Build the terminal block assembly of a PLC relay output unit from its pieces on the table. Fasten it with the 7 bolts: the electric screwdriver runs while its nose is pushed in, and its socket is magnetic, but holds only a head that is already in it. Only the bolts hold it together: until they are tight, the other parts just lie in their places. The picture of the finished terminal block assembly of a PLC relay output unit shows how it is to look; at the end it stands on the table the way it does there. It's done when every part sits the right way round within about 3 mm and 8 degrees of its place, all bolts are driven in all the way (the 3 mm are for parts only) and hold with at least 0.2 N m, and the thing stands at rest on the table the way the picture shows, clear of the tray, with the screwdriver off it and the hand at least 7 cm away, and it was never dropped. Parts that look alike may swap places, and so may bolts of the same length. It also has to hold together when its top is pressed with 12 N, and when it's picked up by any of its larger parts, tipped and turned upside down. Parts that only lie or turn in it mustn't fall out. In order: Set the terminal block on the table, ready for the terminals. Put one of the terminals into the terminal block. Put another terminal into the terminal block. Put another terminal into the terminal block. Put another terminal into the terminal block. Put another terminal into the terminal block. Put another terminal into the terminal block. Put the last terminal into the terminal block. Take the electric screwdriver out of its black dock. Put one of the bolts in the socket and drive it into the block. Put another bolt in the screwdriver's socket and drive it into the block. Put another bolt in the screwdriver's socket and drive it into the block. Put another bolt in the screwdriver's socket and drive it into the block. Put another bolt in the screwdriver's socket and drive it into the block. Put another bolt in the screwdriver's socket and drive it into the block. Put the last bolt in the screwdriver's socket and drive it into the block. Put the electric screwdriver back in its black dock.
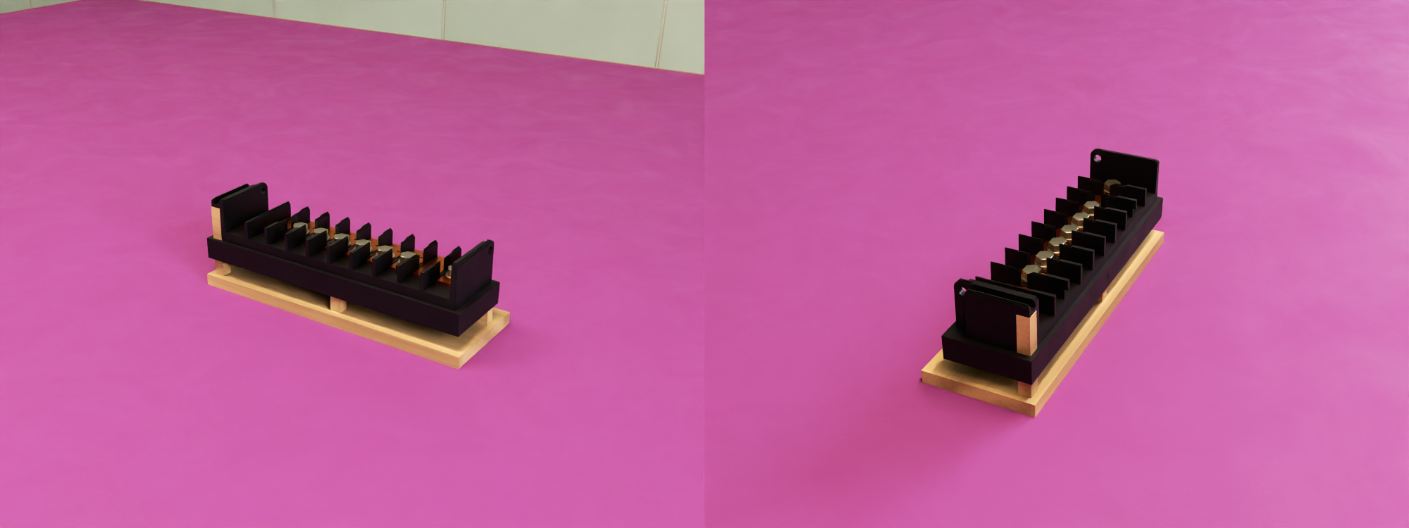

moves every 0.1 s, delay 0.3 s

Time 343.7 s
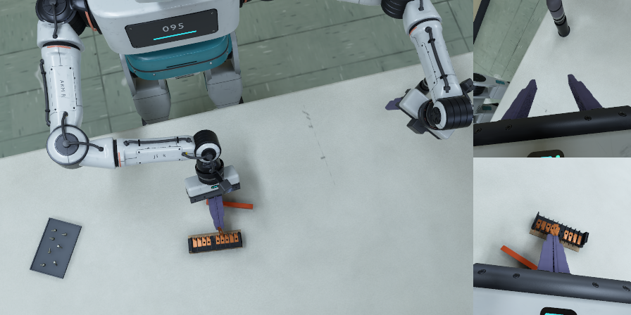C574 R487808289508584447403495478000e407740322 L611771362504593538585517450070e591715408

R498511500502503498500 L534492531503490490500
R499507500 L530494527502491491500e502499514
R500503500 L526500525502492492500
L518504519501495494500
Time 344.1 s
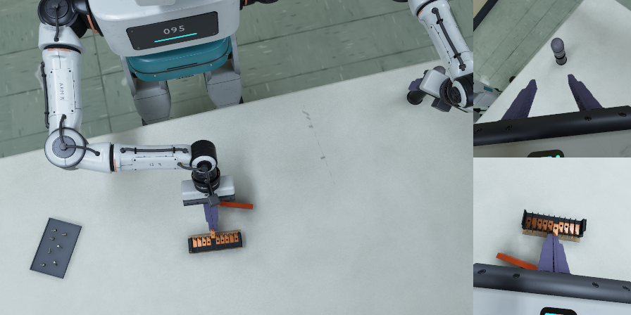C574 R485812288507587451401501487000e406743322 L624768374511590541593506463070e592713416

L510507512501498497500
L504505506
L501503502
L500501500
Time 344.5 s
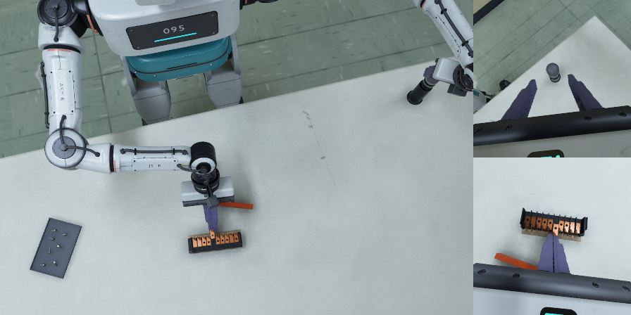C574 R485813288507587451401501487000e406743322 L633770383514589544596499471070e593715422

hold
L500500500
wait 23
R500501499
R500502498
R500503498499500500500
R500503498
